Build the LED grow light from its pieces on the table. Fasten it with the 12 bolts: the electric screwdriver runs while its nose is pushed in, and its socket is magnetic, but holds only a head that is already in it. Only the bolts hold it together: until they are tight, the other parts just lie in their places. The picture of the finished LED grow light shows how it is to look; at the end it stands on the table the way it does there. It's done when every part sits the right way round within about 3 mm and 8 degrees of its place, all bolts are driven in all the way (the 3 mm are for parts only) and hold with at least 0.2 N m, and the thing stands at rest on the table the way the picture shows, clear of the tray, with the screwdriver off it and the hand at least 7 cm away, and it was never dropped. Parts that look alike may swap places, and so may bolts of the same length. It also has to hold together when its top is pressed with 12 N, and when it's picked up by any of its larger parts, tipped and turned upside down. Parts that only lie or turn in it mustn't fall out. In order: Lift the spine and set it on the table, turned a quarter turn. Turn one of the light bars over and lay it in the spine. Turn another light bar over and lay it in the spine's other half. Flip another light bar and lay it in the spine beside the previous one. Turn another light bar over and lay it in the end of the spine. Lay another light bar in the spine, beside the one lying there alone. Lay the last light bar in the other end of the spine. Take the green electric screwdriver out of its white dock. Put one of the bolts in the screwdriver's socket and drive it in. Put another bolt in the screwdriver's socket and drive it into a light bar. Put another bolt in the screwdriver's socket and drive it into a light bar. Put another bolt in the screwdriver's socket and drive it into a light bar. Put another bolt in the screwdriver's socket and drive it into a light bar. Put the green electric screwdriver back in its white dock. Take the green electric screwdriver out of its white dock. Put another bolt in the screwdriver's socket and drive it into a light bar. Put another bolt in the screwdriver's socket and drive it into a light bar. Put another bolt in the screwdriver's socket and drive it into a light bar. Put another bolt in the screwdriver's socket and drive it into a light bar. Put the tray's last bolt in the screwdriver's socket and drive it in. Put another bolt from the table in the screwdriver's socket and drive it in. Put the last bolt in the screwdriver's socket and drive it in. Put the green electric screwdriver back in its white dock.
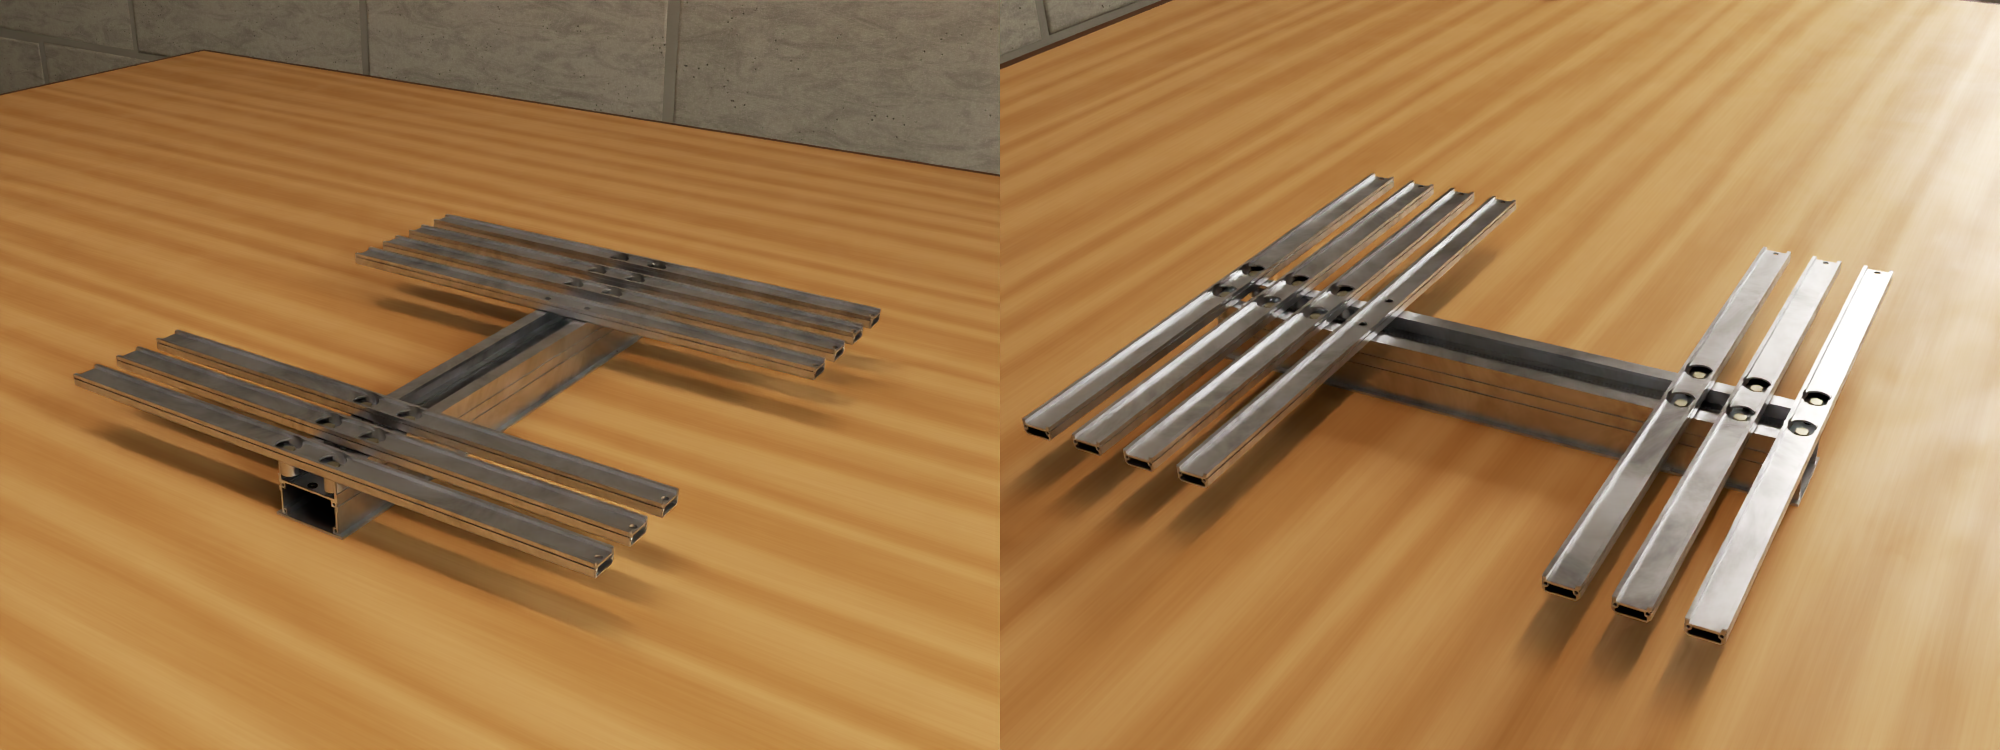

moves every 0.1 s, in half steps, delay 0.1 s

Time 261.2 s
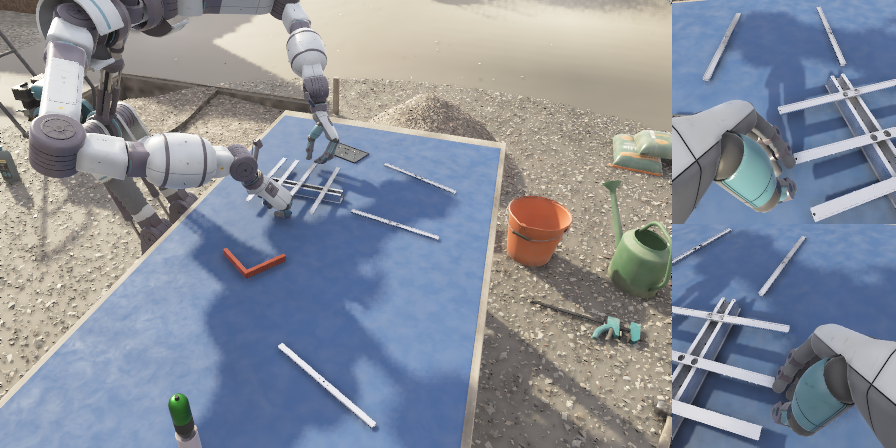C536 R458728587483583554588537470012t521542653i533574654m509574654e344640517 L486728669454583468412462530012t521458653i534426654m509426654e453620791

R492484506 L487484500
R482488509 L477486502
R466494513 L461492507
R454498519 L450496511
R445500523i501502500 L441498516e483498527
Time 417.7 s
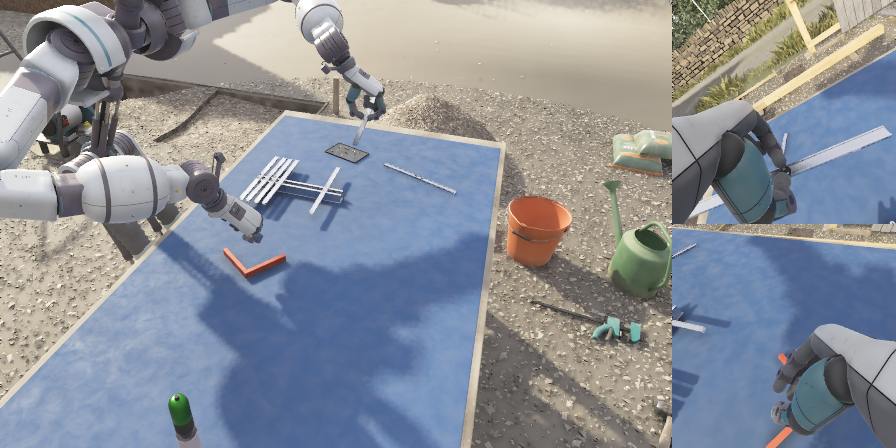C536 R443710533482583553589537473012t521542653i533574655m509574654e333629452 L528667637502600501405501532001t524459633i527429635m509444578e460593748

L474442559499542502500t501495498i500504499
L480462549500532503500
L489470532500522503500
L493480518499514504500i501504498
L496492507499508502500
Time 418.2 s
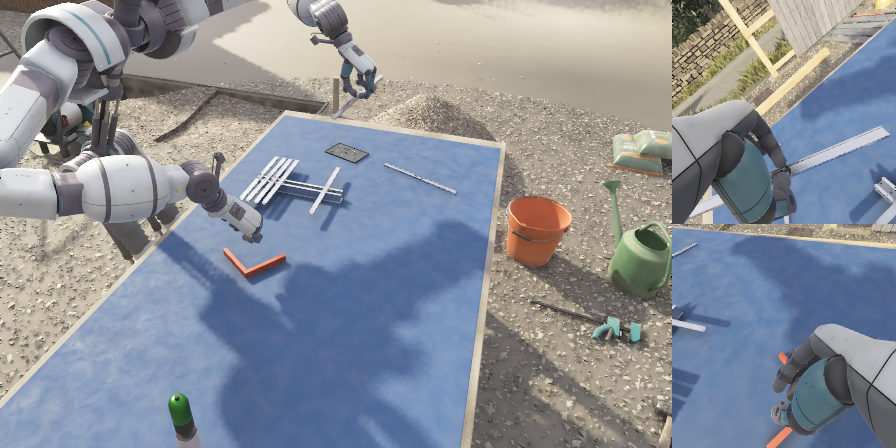C536 R443710533482583553589537473012t521542653i533574655m509574654e333628452 L524659646501600500414500552001t524458633i527429636m509444578e447593761

L500498503
Lt501494498i501505498
hold
L500500500
hold
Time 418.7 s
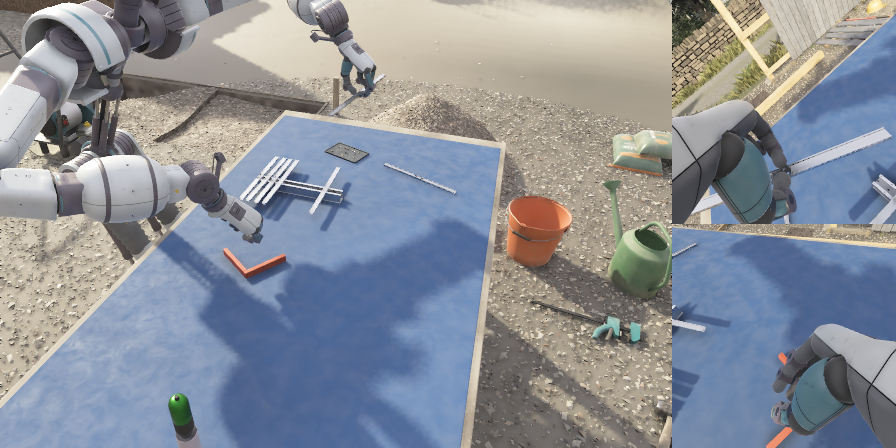C536 R443711533482583553589537473012t521542653i533574655m509574654e333628452 L524659646501600500415501553001t524458633i527429636m509444578e446593762

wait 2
B499501500
B496505500
B492511500
B487517500
B483523500
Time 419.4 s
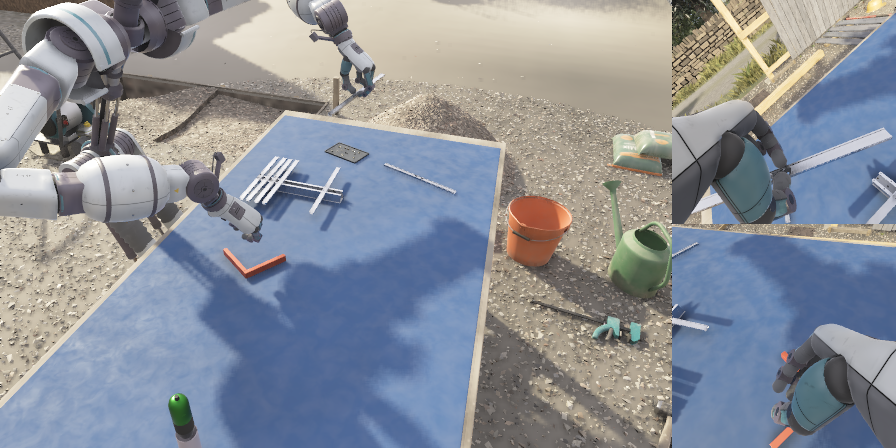C536 R441711538482582554589537473012t521542653i533574655m509574654e331628457 L522659651500600500415500553001t524458633i527429636m509444578e445593766

B479527500
B476531500
B473535500
B471537500
Li501506497 B470538500
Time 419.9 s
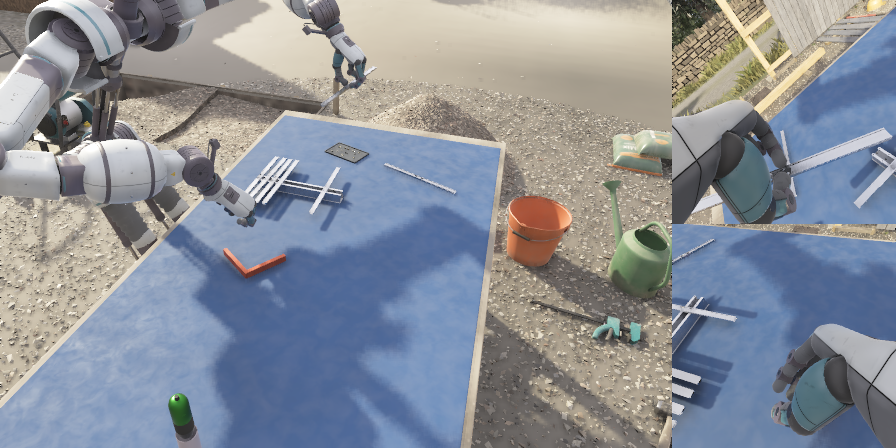C536 R433711558482583553589537473012t521542653i533574655m509574654e324628476 L514659672501600500415501553001t524458633i527429636m509444578e438593785

B470539500
B471539500
B472537500
B473534500
B476531500
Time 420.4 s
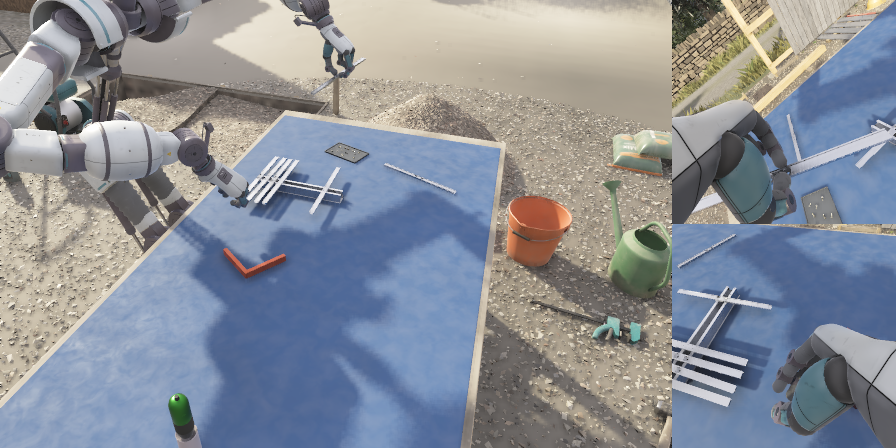C536 R425710581482583553589537473012t521542653i533574655m509574654e316628498 L506659694501600500415501553001t524458633i528429636m509444578e429593808

B479528500
B483523500
Lt502495498 B487517500
L503502497502500501500 B491511500
hold
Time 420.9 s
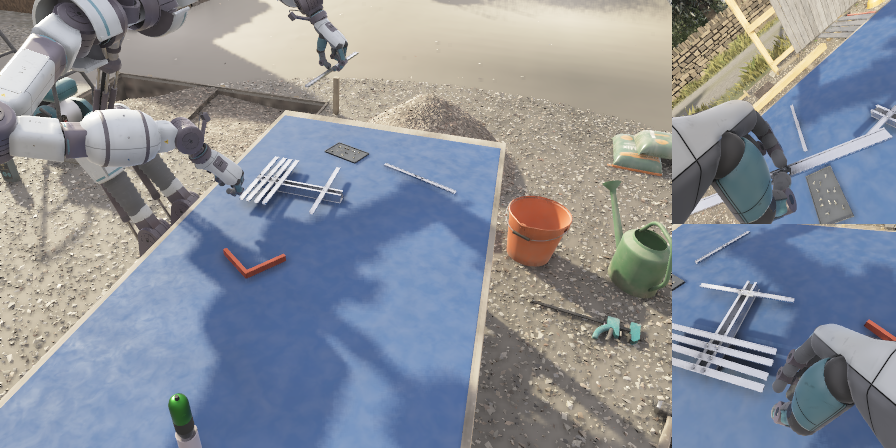C536 R421710592482583553589537473012t521542653i533574655m509574654e311628511 L502659706500600500415501553001t525458634i528429636m509444578e425593820

hold
hold
hold
hold
hold
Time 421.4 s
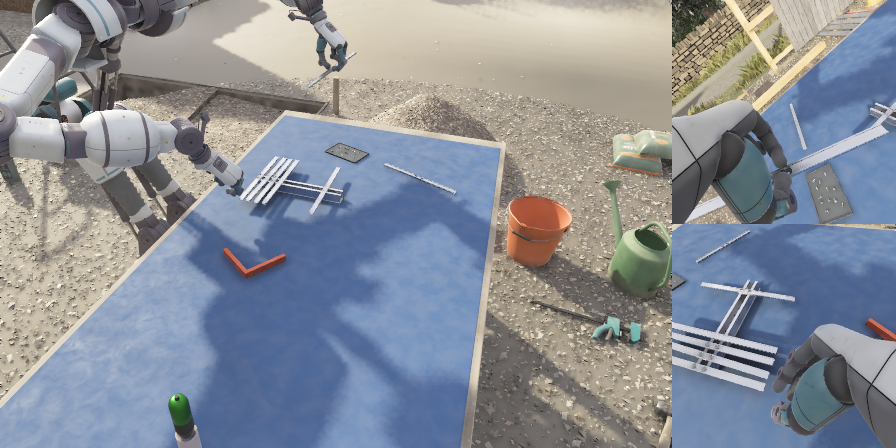C536 R421711591482583553589537473012t521542653i533574655m509574654e311628511 L502659705500600500415500553001t525458634i528429636m509444578e425593820

L499498502
hold
hold
hold
hold
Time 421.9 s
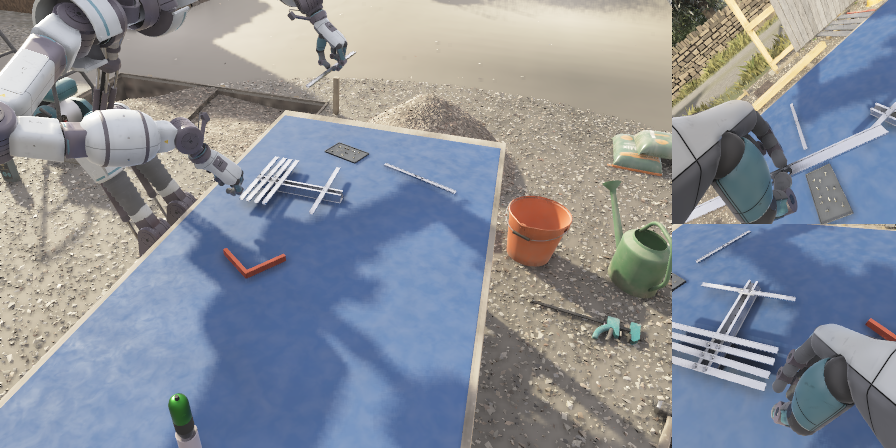C536 R421711591482583553589537473012t521542653i533574655m509574654e311628511 L502659705500600500415500553001t525458634i528429636m509444578e425593820

hold
hold
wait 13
R501500498
R507500495 L498504493
R516500490 L496510483500502500500
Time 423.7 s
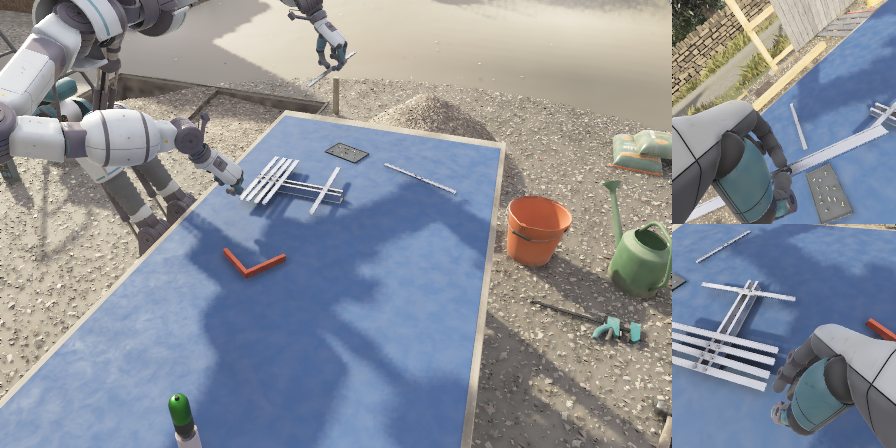C536 R421711591482583553589537473012t521542653i533574655m509574654e311628511 L502659705500600500415500553001t525458634i528429636m509444578e425593820

R534500481 L492520470500504500500
R551498470 L489530454500506500500
R570498457 L483542436500508500500
R582498449 L480552424500510500500e548500452
R590498442500502500500 L477556415500512500500
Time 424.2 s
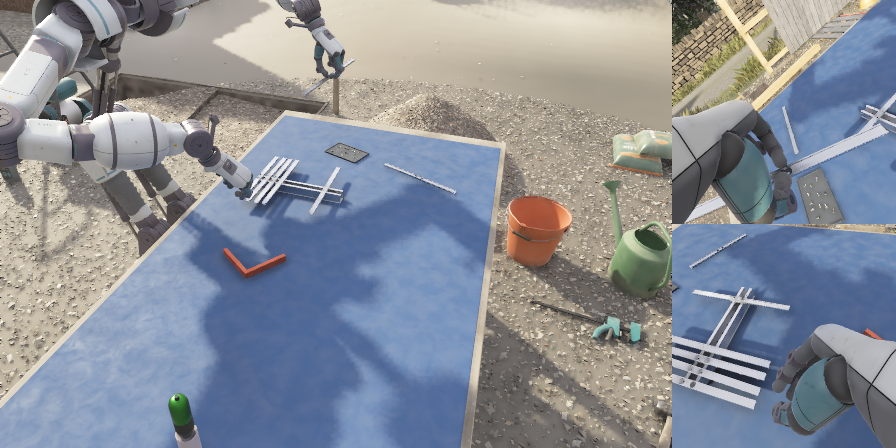C536 R435710583481582553589538473012t521542653i533574655m509574654e320632512 L498667692500600500418500558001t525458634i528429636m509444578e433593813

R591498441 L476556413500512500500
R582498449e556512508 L475556411498510499500e553512437
R570498457 L475556411498510499500
R553498468 L474556413
R534500479 L474556416498500499500e550528427
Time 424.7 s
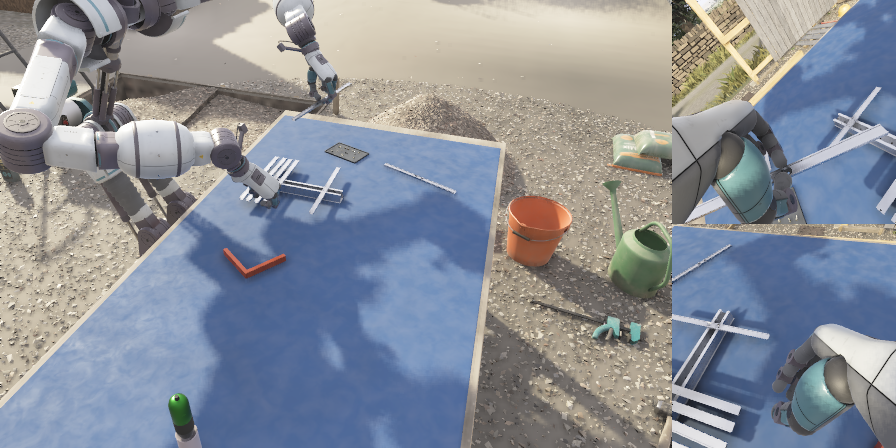C536 R455710571481582554588538473012t521542653i533574655m509574654e333636514 L492682670500600501424500565001t525458634i528429636m509444578e447597796

R517498488 L475556417498492499500
L475556417498486499500
L474554413497480497500e546542408
L474556413498476496500
L474556413498474496500
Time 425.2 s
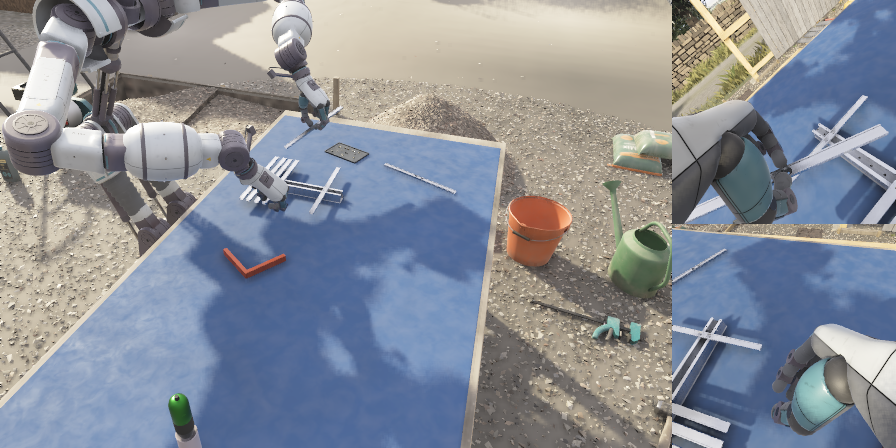C536 R457709569482582554588537472012t521542653i533574655m509574654e334636514 L486696648501600499416501554001t525458634i528429636m509444578e459606774

L474558413500472497500e534554390
L475558417500474497500
L477556421498476496500e520548395
L482558438498480496500t500494497
L487552453500484497500
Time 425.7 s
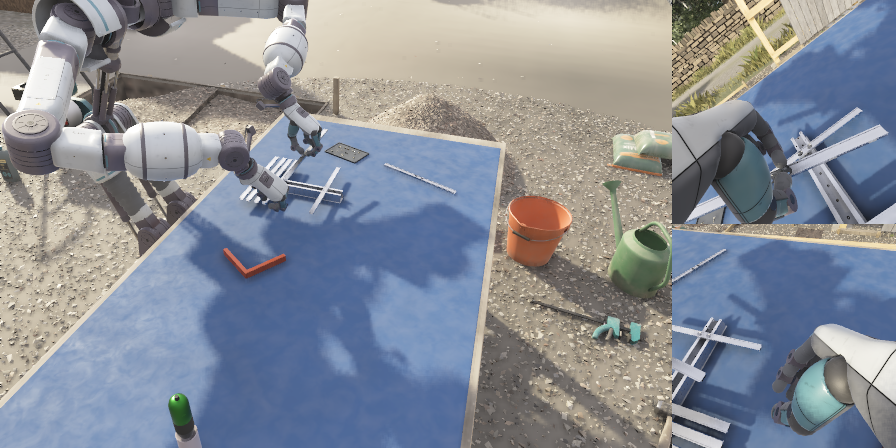C536 R457710569482582554588538472012t521542653i533574655m509574654e334636514 L480711628503600499406503535001t525458634i528429636m509444578e465619748

L492546472500490497500
L494538485
L498528496e499514486
L500514497500500500500
L500506500
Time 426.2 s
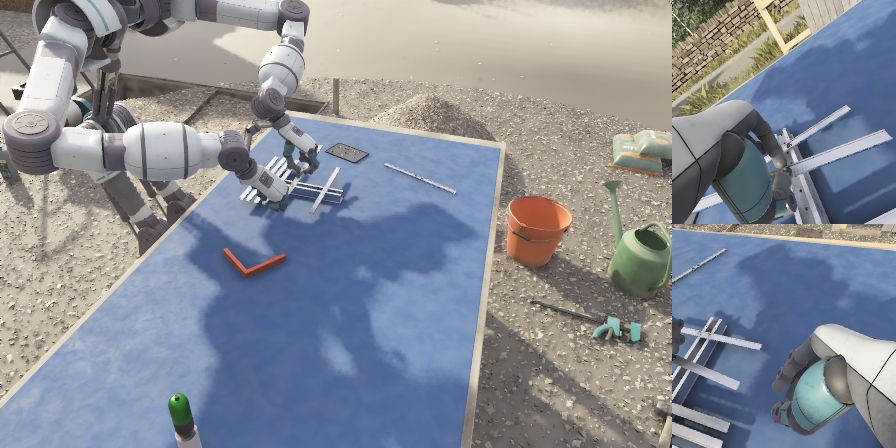C536 R457709570482583553589537472012t521542653i533574655m509574654e334636514 L479719624504600499405504530001t524458634i528429636m509444578e465626741

hold
hold
Lt501494497
hold
hold
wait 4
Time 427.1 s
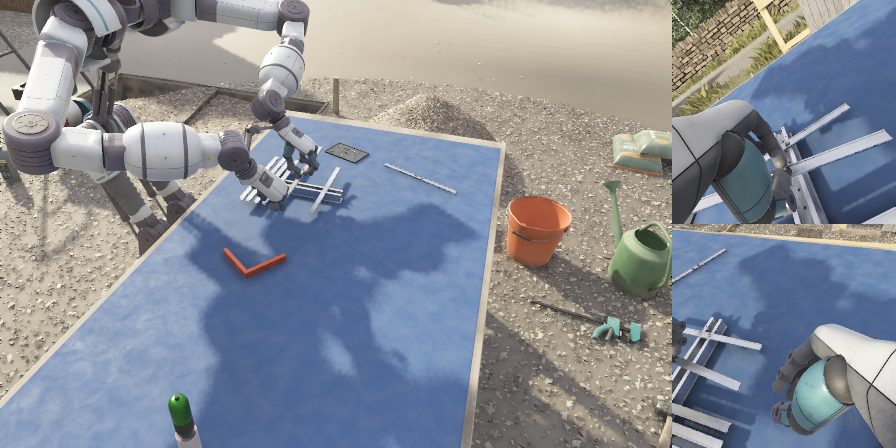C536 R457709569482582554588537472012t521542653i533574655m509574654e334636514 L479719624504600499405504530001t524458634i528429636m509444578e465626741

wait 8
Lt502494497
hold
hold
hold
hold
hold
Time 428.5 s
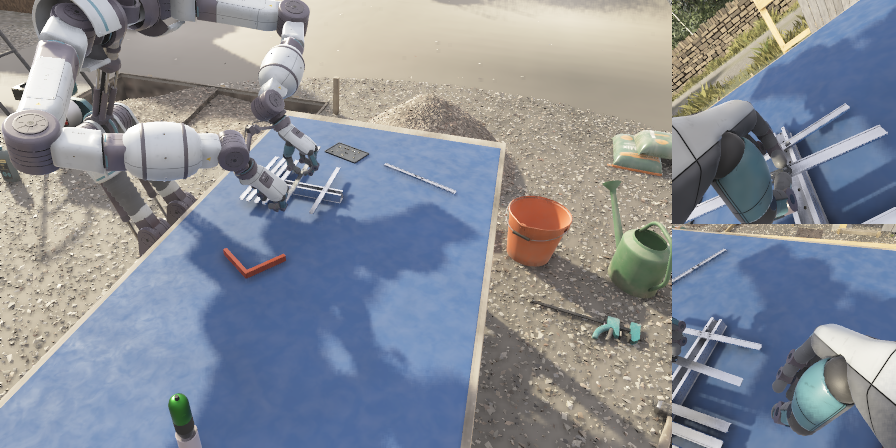C536 R457709569482582554588537472012t521542653i533574655m509574654e334636514 L479719624504600499405504530001t525458634i528429636m509444578e465626741

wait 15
L500502500
L500506500
L500514500
L501522498
L503528500
L503530500498498499500
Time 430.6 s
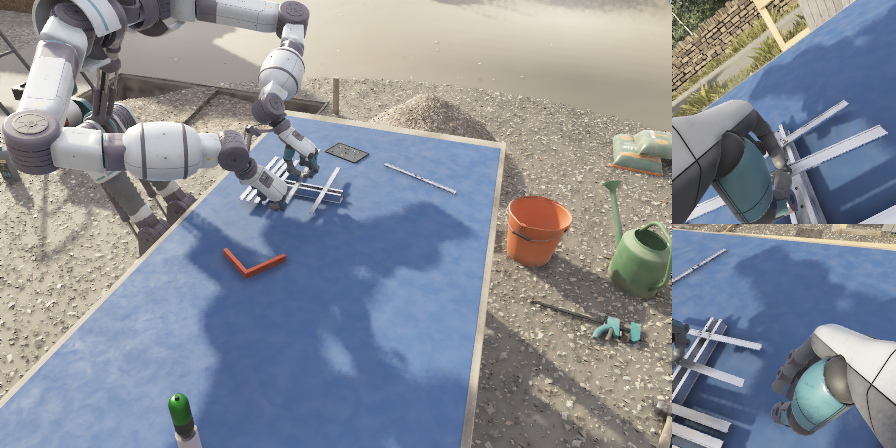C536 R457709569482583554588537472012t521542653i533574655m509574654e334636514 L479724624503600499405504530001t525458634i528429636m509444578e464629741

L502526501e498514496
L500524500
L500518500
R500500500 L500516500t500494498
L500514500
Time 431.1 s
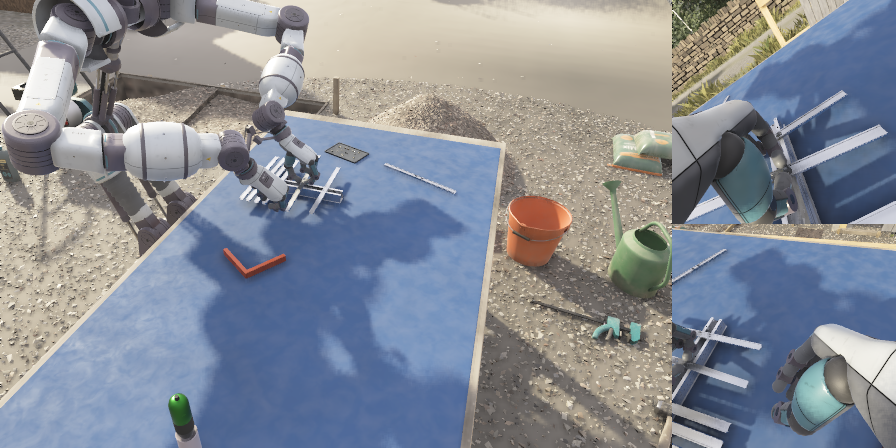C536 R457709569482583554588537472012t521542653i533574655m509574654e334636514 L479729624504600499405504529001t525458634i528429636m509444578e464632740

L500512500
L498510499t501494497
L498506499
hold
L500504500
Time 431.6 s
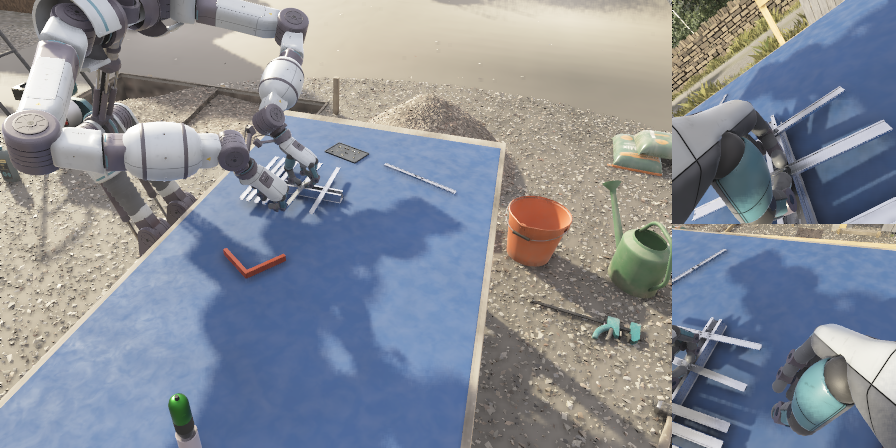C536 R457709569482583554588537472012t521542653i533574655m509574654e334636514 L479731624504600498405504530001t524458634i528429636m509444578e463634740

hold
hold
hold
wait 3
Lt501496499i500504498
Lt500499500i500501500
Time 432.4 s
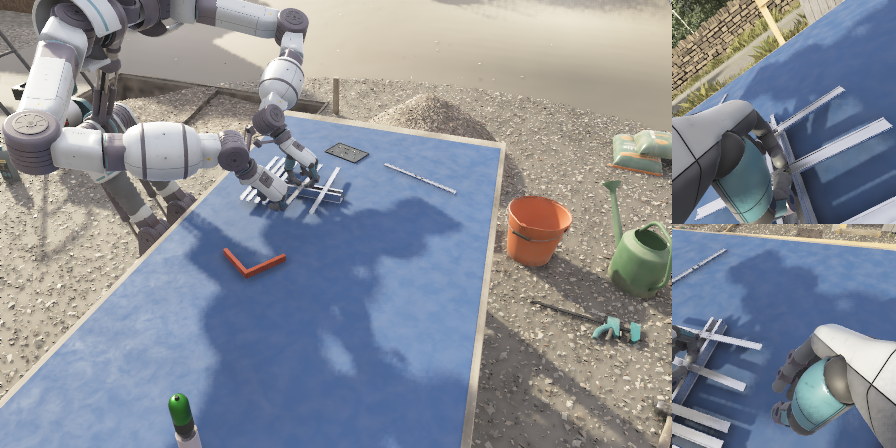C536 R457710570482582554588537472012t521542653i533574655m509574654e334636514 L479731624504600498405504530001t524458633i527429636m509444578e463634740

Lt500501500i500499500
hold
Lt500502500i500499500
Lt500502500i500498500
Lt500504500i500495500
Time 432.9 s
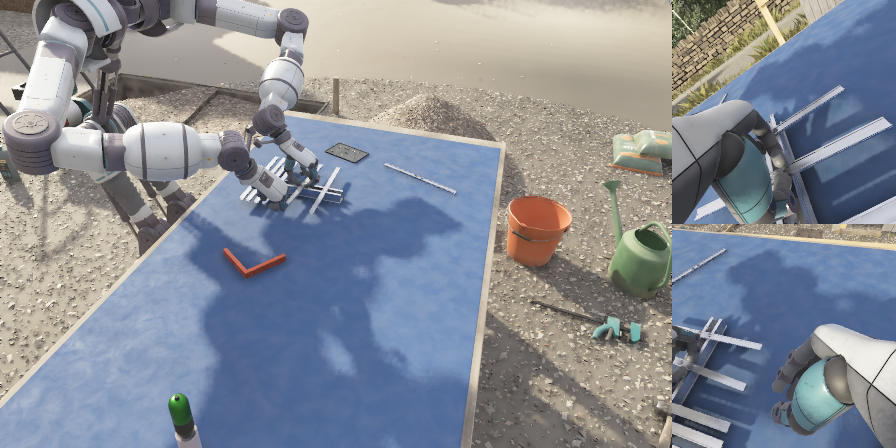C536 R457710569482582554588537472012t521542653i533574655m509574654e334636514 L479732624504600498405504530004t524460633i527427636m509444578e463634740

Lt500507500i499491499m500501505
Lt500505500m500500507
Lt500502500m500500507
Lt500499500i499499500m500500508
Lm500500506
